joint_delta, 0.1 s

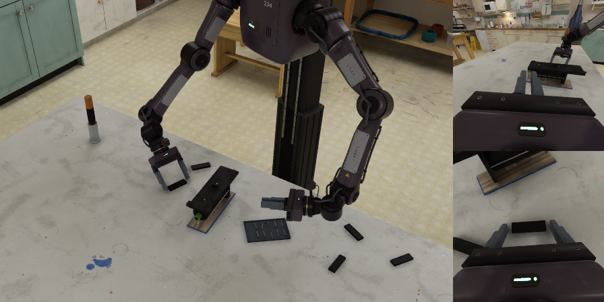R joints 31 2 5 20 -60 -37 -52, 488 -40 18, 0 71 -70, 100 0 0, 90. L joints 4 61 -64 60 47 61 -113, 414 367 167, 63 -77 -10, -77 -63 -10, 10. Torso joints 890. Base. Camera 1302 1258 1332, -50 -62 -61, -78 62 1

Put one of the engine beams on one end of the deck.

R503500500494502500497460 L500500500500500500500500 B500500500
